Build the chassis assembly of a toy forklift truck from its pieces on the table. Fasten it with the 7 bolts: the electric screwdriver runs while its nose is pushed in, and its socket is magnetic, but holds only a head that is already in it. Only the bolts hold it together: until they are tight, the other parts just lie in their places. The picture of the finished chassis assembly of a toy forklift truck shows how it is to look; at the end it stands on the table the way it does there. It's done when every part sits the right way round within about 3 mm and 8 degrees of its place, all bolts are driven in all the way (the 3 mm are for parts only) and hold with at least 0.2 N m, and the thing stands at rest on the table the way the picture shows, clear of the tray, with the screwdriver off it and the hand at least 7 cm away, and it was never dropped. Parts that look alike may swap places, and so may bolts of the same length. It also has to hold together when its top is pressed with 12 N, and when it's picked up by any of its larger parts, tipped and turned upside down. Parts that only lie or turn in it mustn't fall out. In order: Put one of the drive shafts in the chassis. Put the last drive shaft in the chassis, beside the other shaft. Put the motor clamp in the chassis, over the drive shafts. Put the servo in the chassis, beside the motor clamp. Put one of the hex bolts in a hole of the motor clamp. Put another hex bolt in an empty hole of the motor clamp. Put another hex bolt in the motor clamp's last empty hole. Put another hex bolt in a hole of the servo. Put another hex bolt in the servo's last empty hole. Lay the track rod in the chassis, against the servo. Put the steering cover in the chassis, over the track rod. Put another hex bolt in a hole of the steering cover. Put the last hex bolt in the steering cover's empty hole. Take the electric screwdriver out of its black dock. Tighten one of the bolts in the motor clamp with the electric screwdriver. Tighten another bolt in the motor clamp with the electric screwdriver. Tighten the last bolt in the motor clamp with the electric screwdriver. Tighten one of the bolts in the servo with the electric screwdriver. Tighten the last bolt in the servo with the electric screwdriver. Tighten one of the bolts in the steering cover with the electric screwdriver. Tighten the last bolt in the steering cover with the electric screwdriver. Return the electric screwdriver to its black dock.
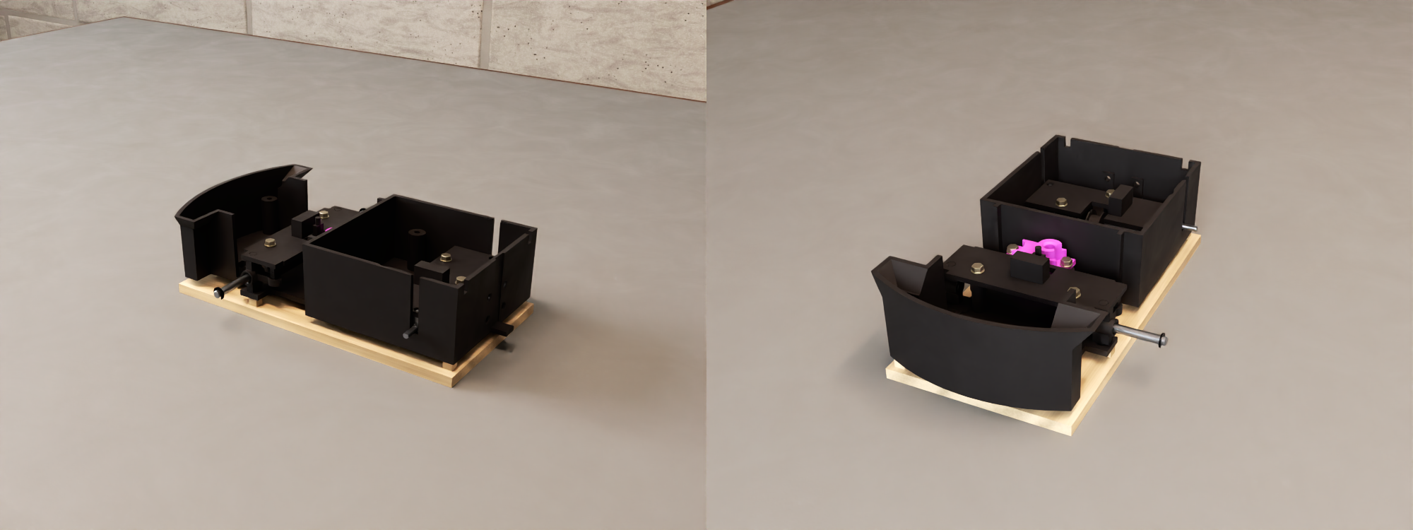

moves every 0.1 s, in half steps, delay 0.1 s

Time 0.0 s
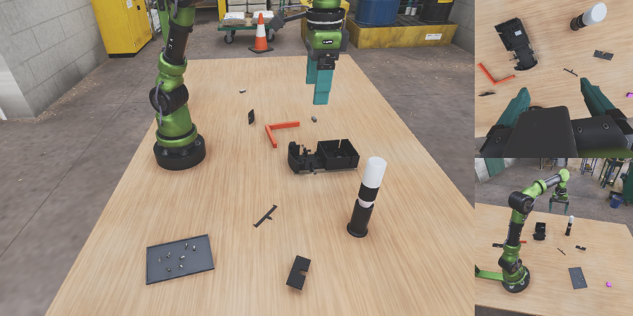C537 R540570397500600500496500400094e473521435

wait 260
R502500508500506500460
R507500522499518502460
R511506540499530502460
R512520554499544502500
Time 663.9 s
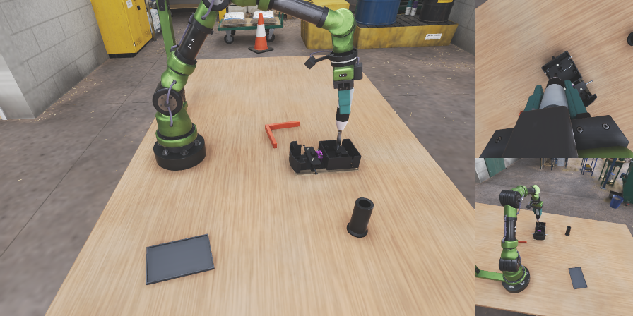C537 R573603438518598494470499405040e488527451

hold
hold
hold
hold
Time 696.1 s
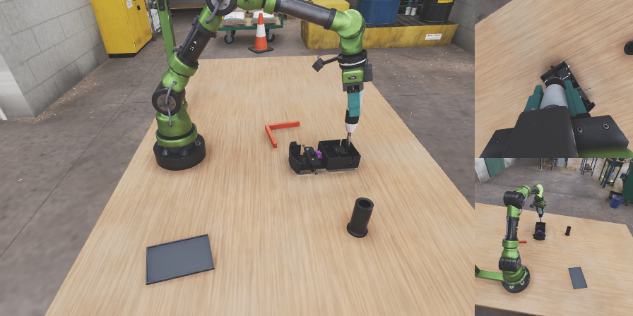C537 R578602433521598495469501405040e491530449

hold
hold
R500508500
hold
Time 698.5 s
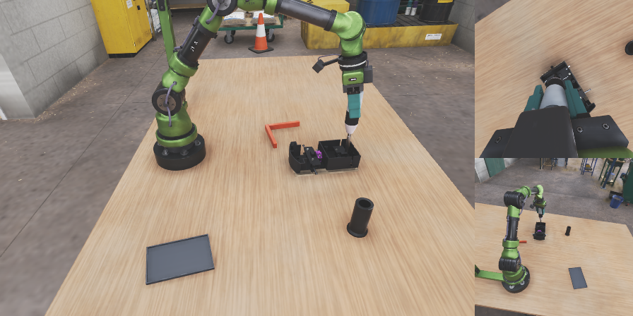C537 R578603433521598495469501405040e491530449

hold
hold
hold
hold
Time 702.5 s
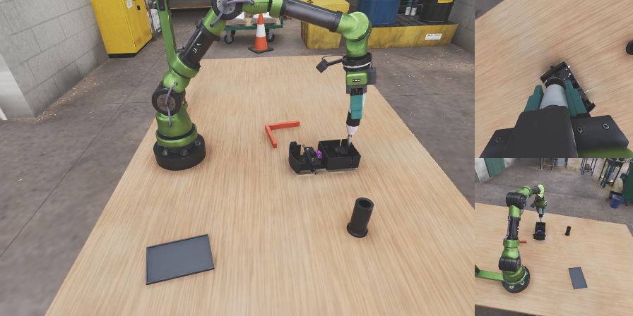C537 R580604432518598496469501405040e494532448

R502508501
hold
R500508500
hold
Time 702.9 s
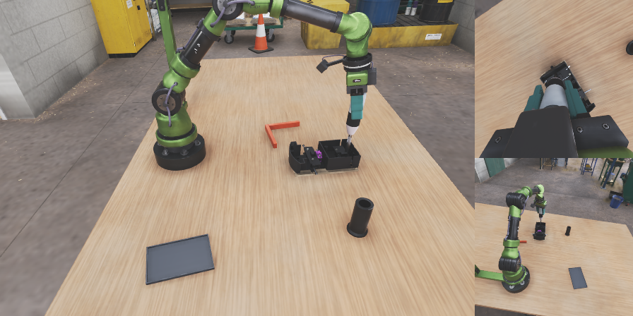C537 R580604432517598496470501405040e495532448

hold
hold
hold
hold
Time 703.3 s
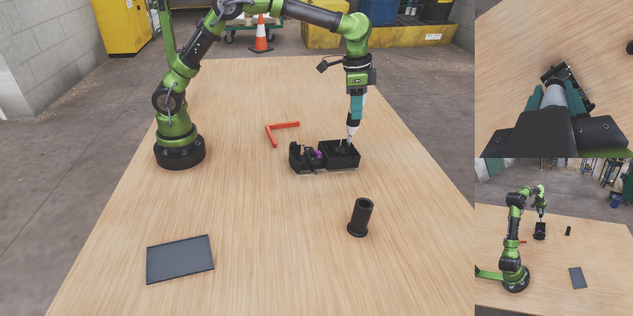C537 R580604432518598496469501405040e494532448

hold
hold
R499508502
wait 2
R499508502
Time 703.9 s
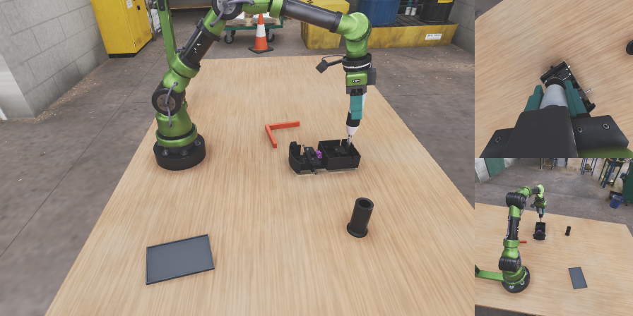C537 R580604432518598495469501405040e494532448

hold
hold
hold
hold
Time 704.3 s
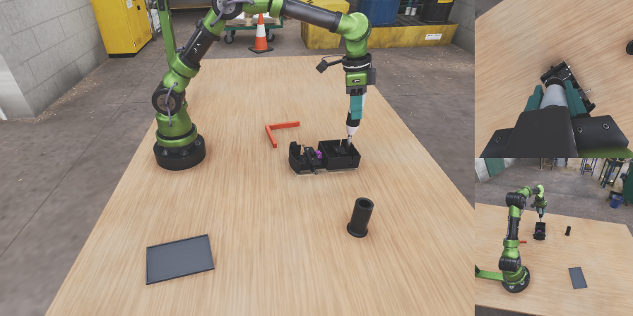C537 R580604432518598495469501405040e494532448

hold
hold
hold
hold
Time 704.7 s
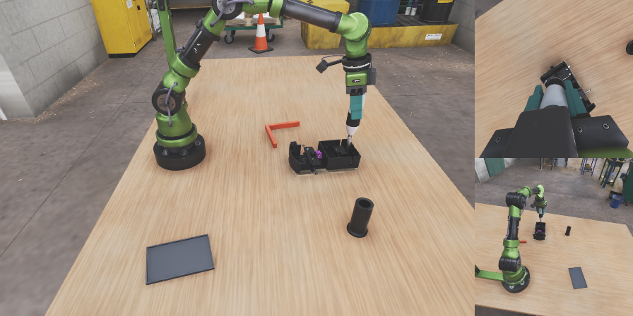C537 R580604432518598495469501405040e494532448

hold
hold
hold
hold
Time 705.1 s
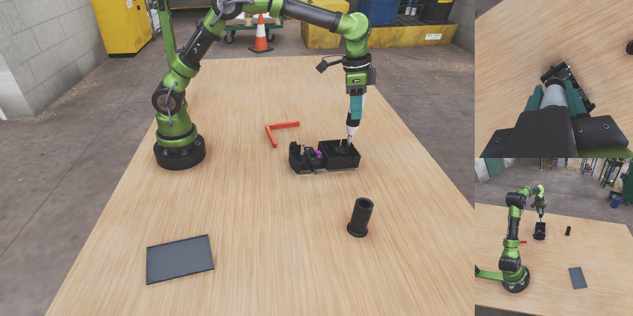C537 R580604432518598495469501405040e494532448

hold
hold
hold
hold
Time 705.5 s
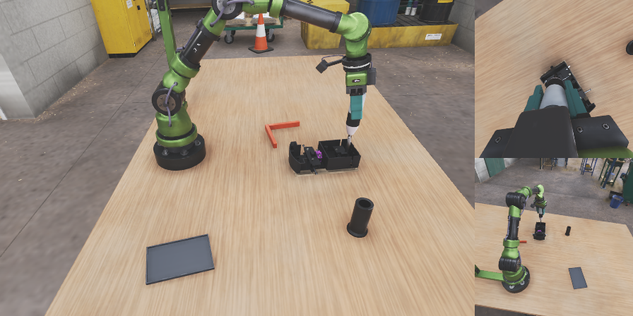C537 R580604432518598495469501405040e494532448

hold
hold
hold
hold
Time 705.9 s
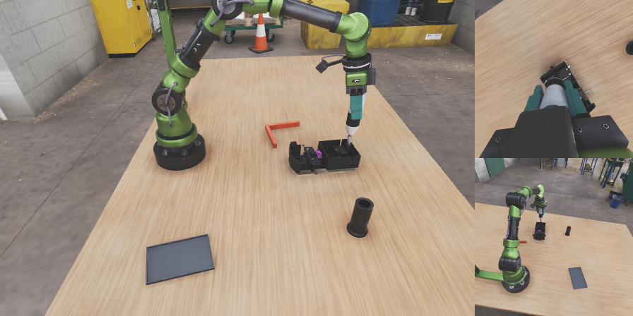C537 R580604432518598495469501405040e494532448

hold
hold
hold
hold
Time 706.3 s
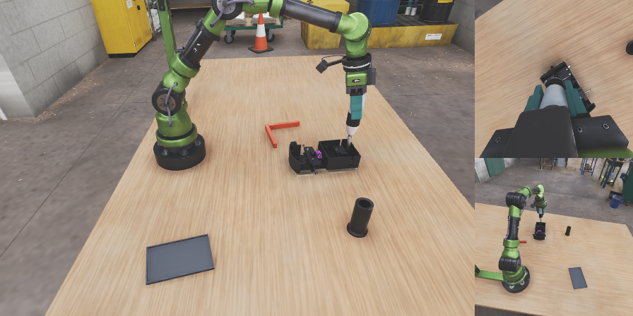C537 R580604432518598495469501405040e494532448

hold
hold
hold
hold
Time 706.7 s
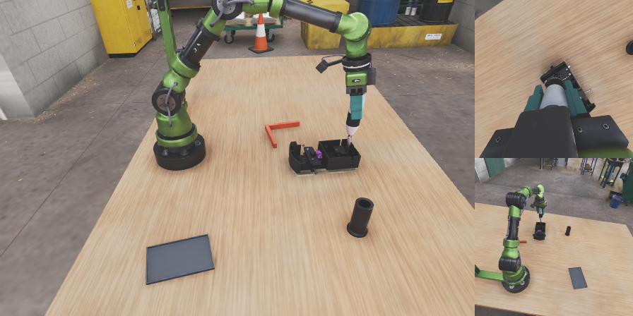C537 R580604432518598495469501405040e494532448

hold
hold
hold
hold
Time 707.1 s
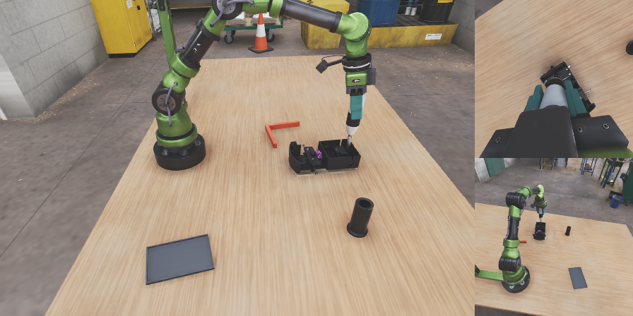C537 R580604432518598495469501405040e494532448

hold
hold
hold
hold
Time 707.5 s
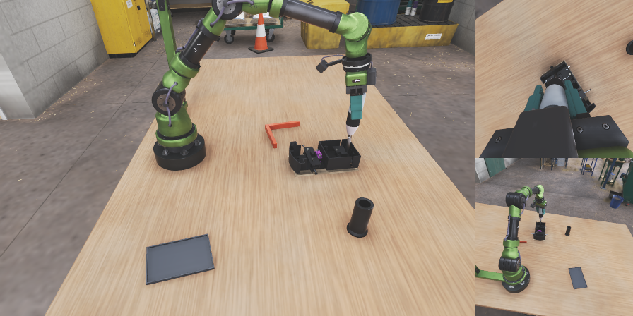C537 R580604432518598495469501405040e494532448

hold
hold
hold
hold
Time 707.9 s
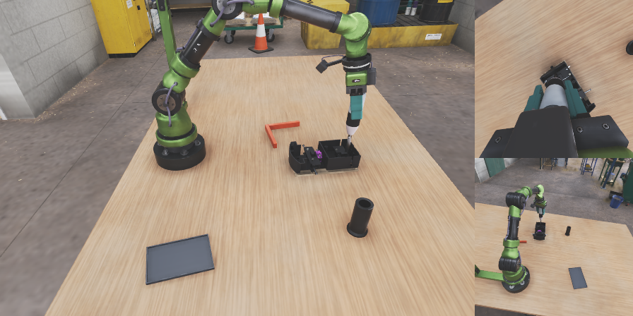C537 R580604432518598495469501405040e494532448

hold
R499506502
R499500502
R497498505497500501500
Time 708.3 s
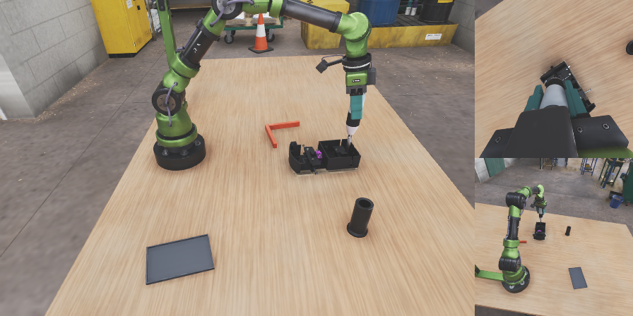C537 R580604432518598495469501405040e494532448

R496500512494500499500
R494502520489500499500
R493502526483500498500
R492504532480500496500
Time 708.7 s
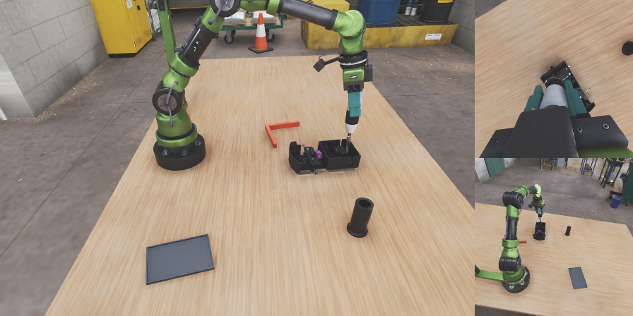C537 R579604435520597488469494405040e493531451

R491506534478500495500
R493508535477500497500
R494510533477500497500
R495512531477500497500
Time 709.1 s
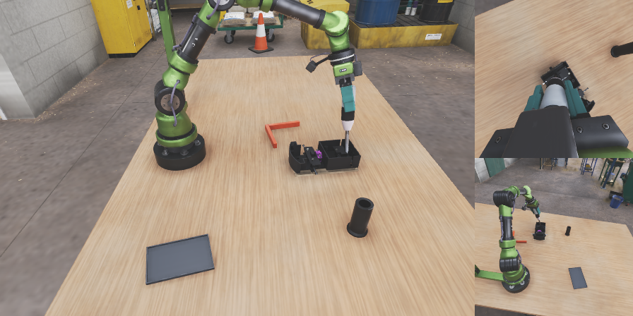C537 R578605442524592469468477408040e490529460

R495510527480500496500
R496508520482500495500
R497506514487500495500
R497504510490500497500
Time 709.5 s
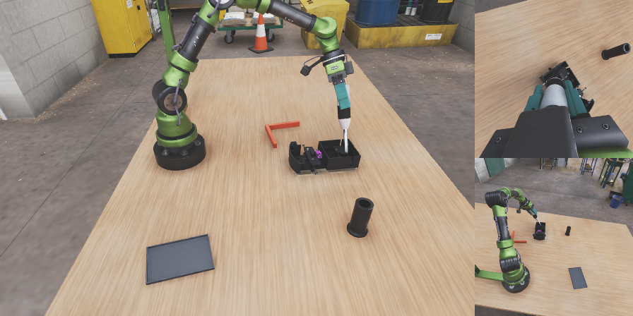C537 R576607448527584453467462414040e488531469

R498500504
R500494500
R499490497
R498488499
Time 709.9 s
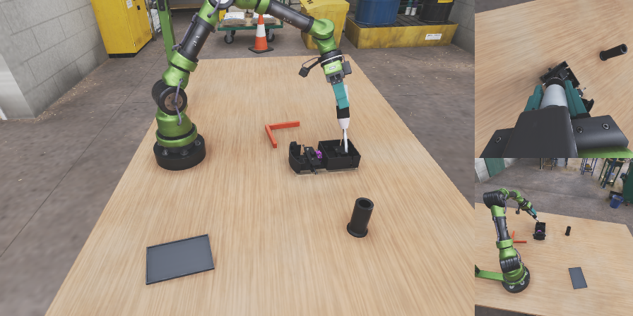C537 R576607448528583452467461414040e488531470

R500492500
hold
hold
hold
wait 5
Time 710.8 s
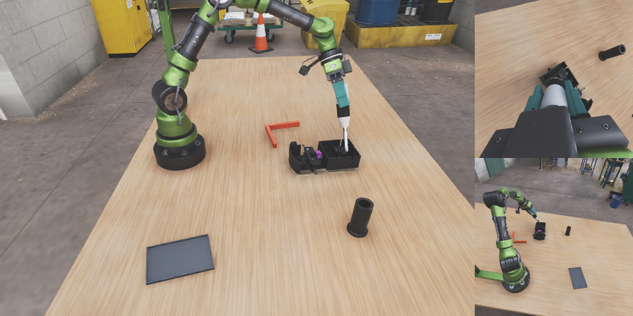C537 R576606448528583452467461414040e488530470

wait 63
R500494500
R498478499
R499460493502500501500
R503456472513500505500
R506462446526502507500
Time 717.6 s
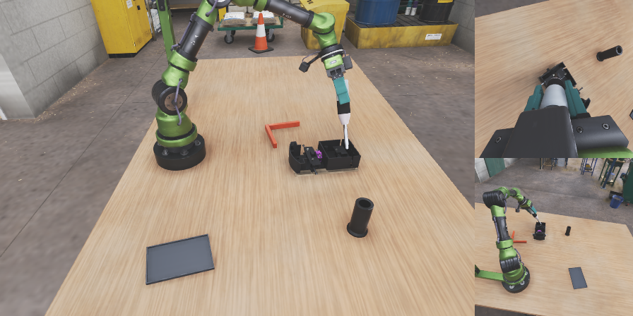C537 R576600447527584453467462413040e486529467

R506472426536502510500
R503480422541502513500
R503486427539502512500
R503494440531502510500
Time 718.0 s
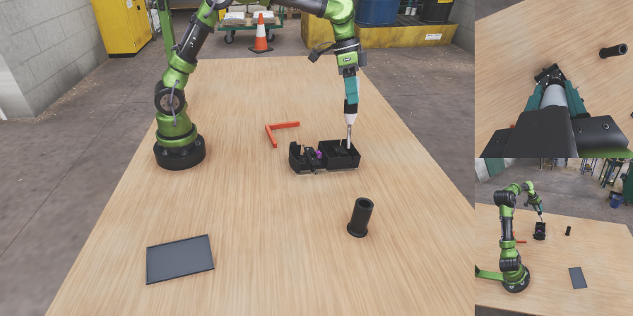C537 R577595432519596478468484407040e491529453

R500504462519500508500
R500510479510500503500
R499508493
hold
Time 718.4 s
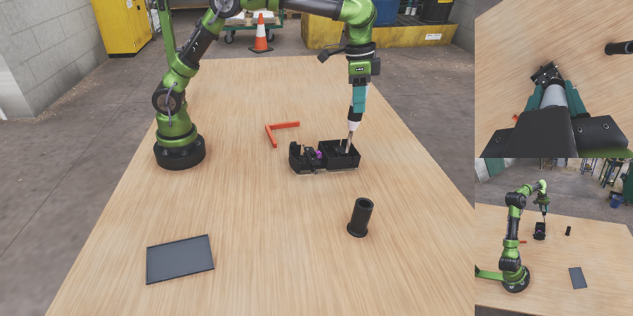C537 R577596424515598490468496405040e493531448

R500498500
hold
R500498500502500501500
hold
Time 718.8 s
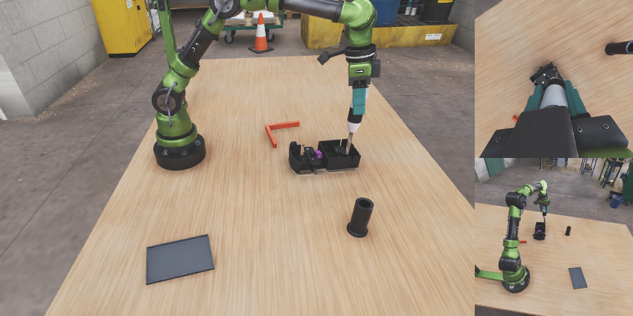C537 R577597424514598490468496405040e494531448

hold
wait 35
R498498499
R496502498
R499506497
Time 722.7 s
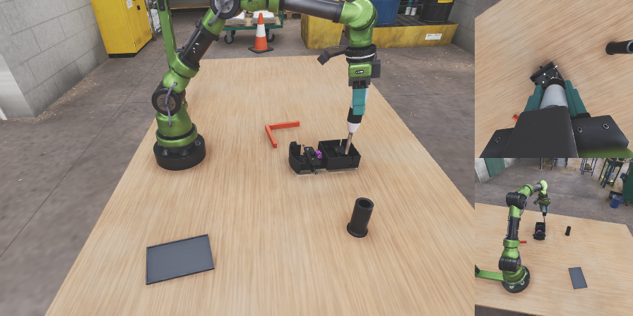C537 R577597424514599491468496405040e493531447

R499512497
R500514500
R497514501
R499510502
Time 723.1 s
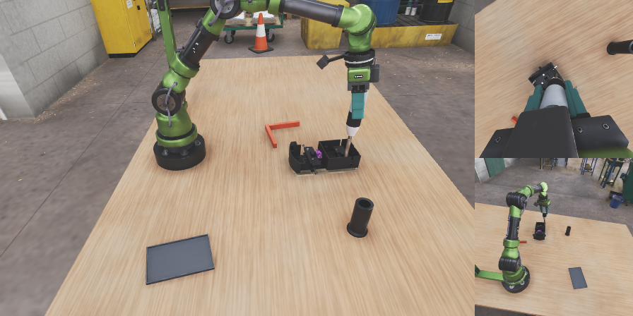C537 R576600424514599491468496405040e494532447

R500504500
R501502498
R499504497
R501504498
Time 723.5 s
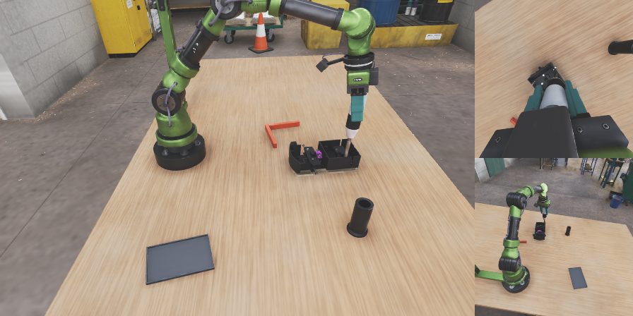C537 R576602424514599491468496405040e494532447

R501502498
R501504498
R501510498
R501512498
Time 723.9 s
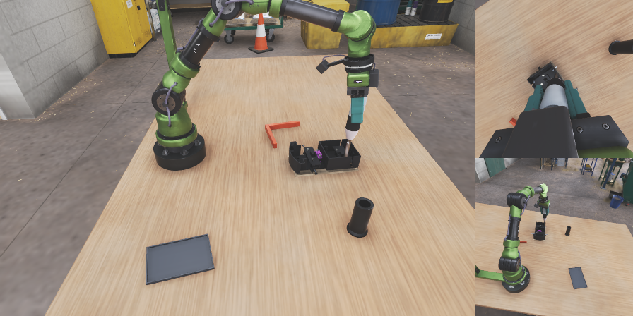C537 R577603423514599491468496405040e495532447

hold
R500506500
hold
R500506500
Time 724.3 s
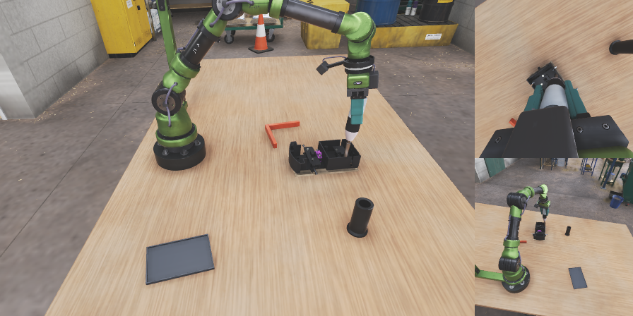C537 R577603423514599491468496405040e495532447

hold
hold
hold
hold
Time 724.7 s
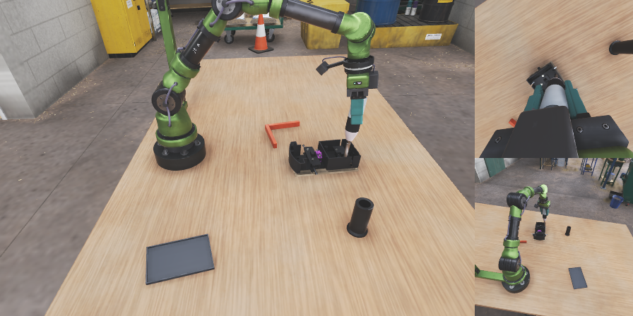C537 R577603423514599491468496405040e495532447

R500506500
hold
hold
hold
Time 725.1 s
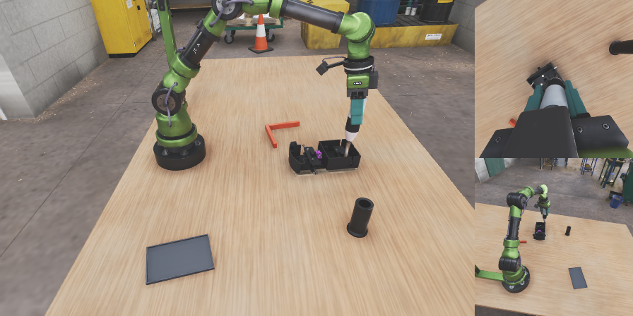C537 R577603423514599491468496405040e495532447

hold
hold
hold
hold
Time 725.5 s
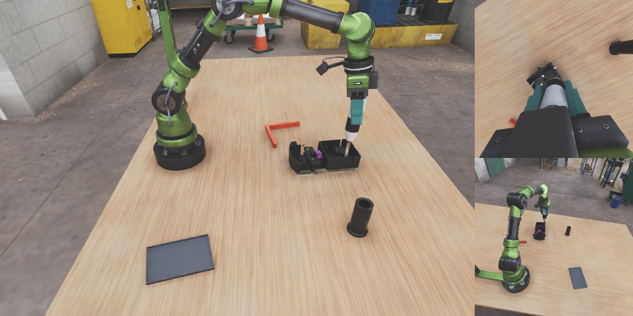C537 R577603423514599491468496405040e495532447

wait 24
R496504500500500496500
R491504500500500491500
R491504500
R496504500499500497500
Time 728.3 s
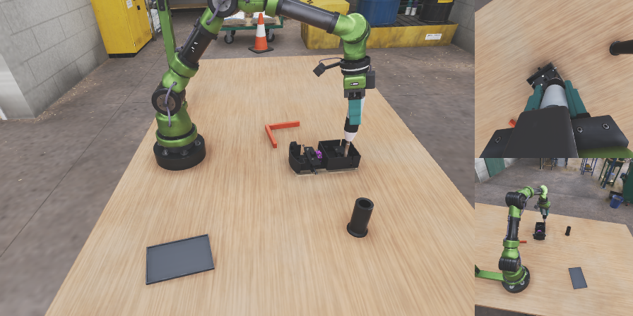C537 R575603423518598491468498405040e492530447

R497506501
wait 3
R498506499
hold
hold
R498508499
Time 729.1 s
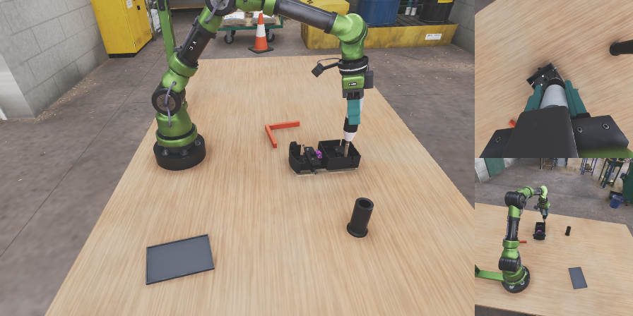C537 R575603423518598491468498405040e491530447

hold
hold
R497508501
hold
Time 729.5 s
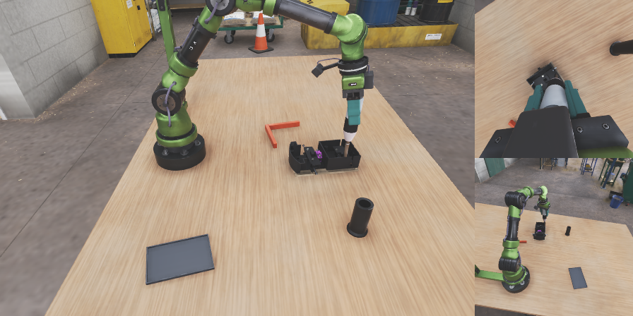C537 R575603423518598491468498405040e491530447

hold
hold
hold
R499508502
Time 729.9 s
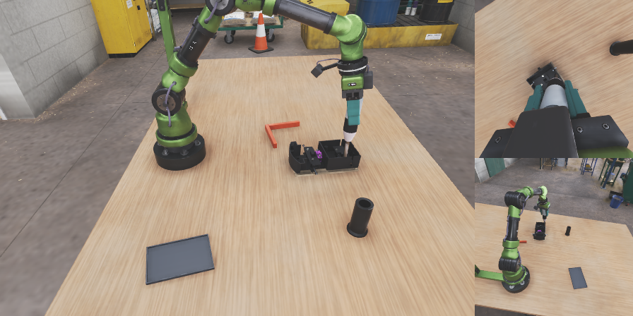C537 R575604423519598491468497405040e491529447

hold
R500508500
hold
hold
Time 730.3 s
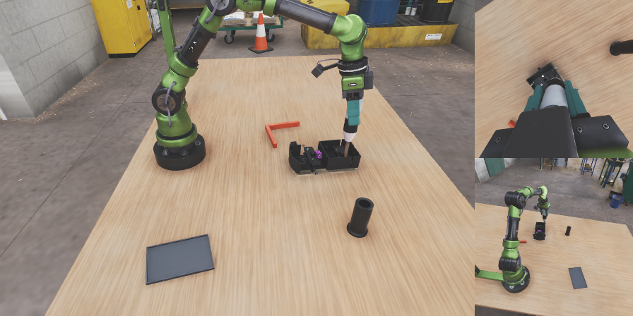C537 R575604423518598491468497405040e491530447

hold
R498508499
hold
hold
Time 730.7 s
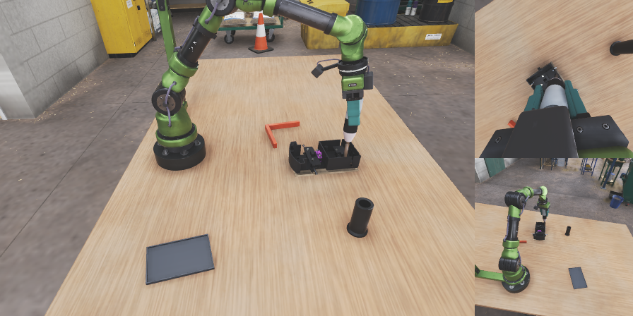C537 R575604423518598491468497405040e491530447

hold
hold
R500508500
hold
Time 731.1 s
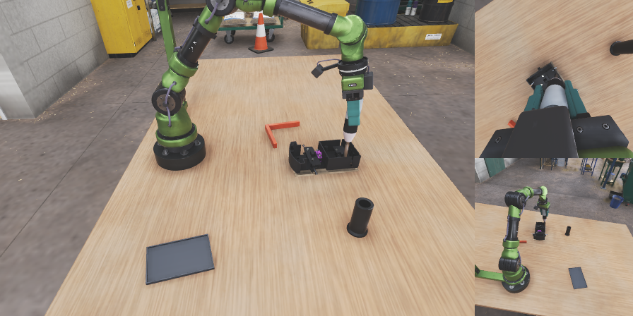C537 R575604423518598491468497405040e491530447

R500508500
hold
hold
R498508499
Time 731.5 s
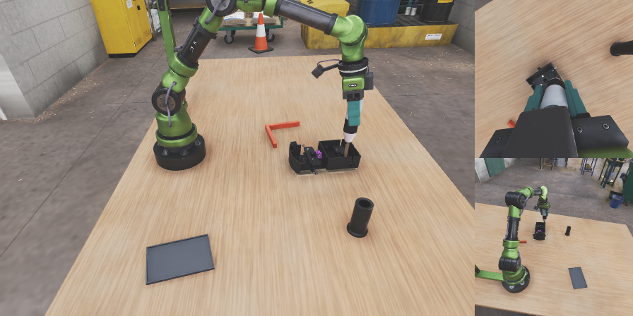C537 R575604423518598491468497405040e491530447

hold
hold
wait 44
R499502502
R500498504
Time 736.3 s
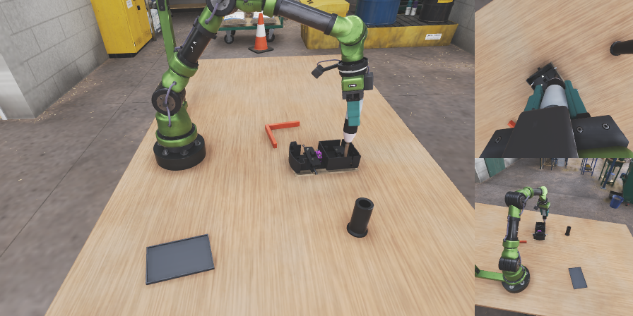C537 R575604423518598491468497405040e491530447

R497498510496500500500
R496500516490500497500
R495500522484500496500
R495502527481500497500
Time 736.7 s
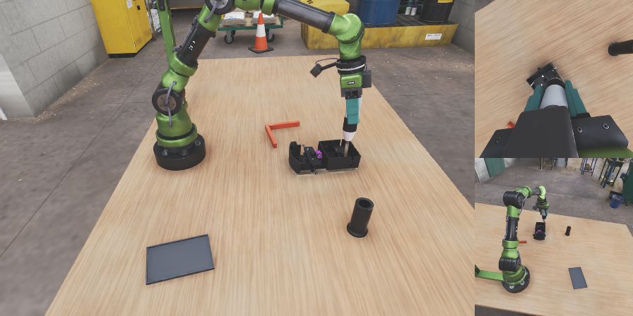C537 R575604426520597485468492406040e489528451

R495504531478500495500
R495506536476500494500
R495508536474500493500
R495508534476500494500e492502548
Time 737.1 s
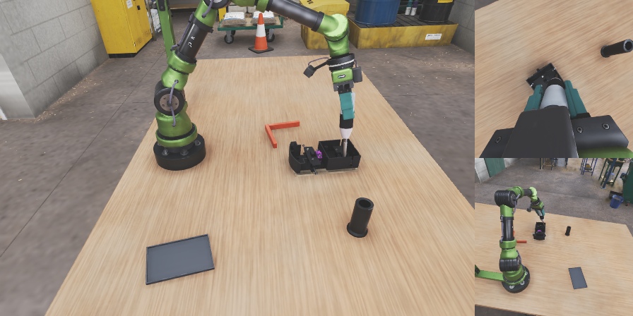C537 R573605432523591466467475409040e486527460

R496508529478498495500
R495508527480498494500
R494510520485500494500
R495508513488500496500
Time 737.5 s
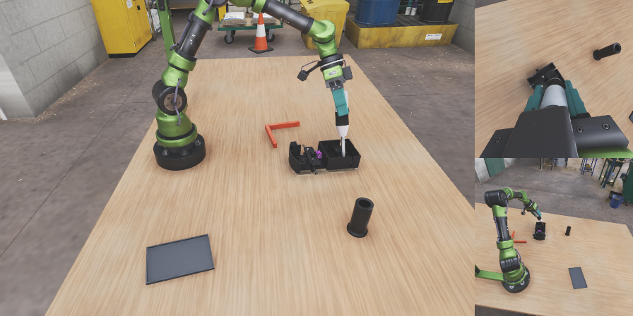C537 R572607437526584453466462414040e485528467

R497502505494500499500
R499496502
R500490500
R500488500
